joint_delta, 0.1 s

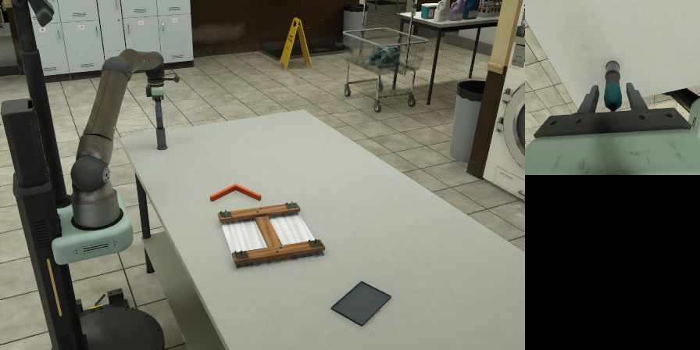R joints -59 43 -1 61 0 75 67, 379 551 167, 0 0 -100, -15 -99 0, 50. Torso joints 404. Base. Camera -20 -1528 919, 35 82 -45, 92 -39 0

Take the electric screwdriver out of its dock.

R501504500519500476499500
